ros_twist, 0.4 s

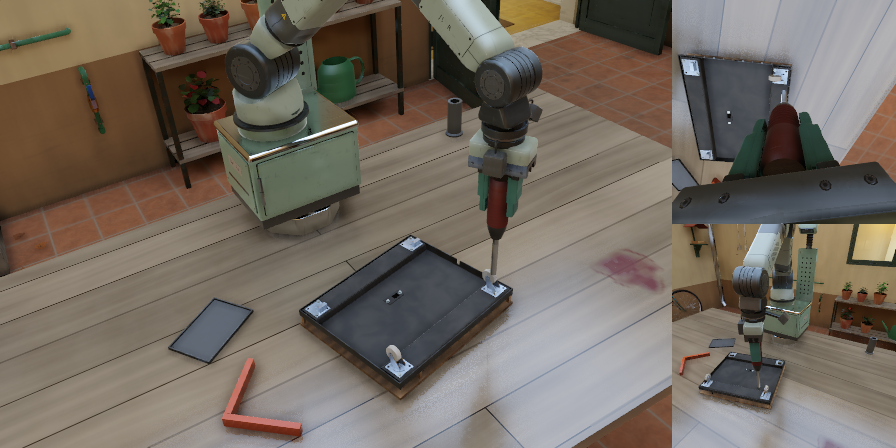R 520 149 247, 0 -1 -100, 87 50 0, 35. Camera 1191 -469 869, -73 35 -58, 48 87 -9

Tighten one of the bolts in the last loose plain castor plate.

twist: {linear: {x: 0.000, y: 0.011, z: -0.020}, angular: {x: 0.00, y: 0.00, z: 0.00}}
gripper: {position: 0.000}
